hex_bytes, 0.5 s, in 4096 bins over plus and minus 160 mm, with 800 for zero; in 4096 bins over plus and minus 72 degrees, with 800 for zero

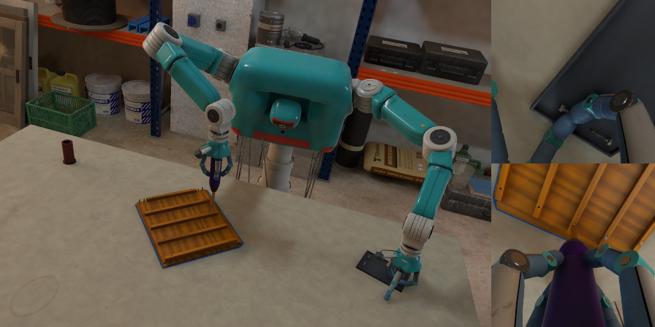R -12 730 1086, 1 100 -1, -14 1 99, 29, tips 0 -21 122, 21 0 122, 0 22 122, -21 0 122. L 578 913 857, 6 100 -5, -74 7 67, 0, tips 0 6 111, 94 0 111, 0 -6 111, -95 0 109. Base. Camera 915, 6 53 85, 99 -12 0

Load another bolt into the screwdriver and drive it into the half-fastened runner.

7FD7FD81B800800800E358008008008008008008007F38008008008008048B47D879C80680DFFF8008008007B180083680080C804844800839800800800
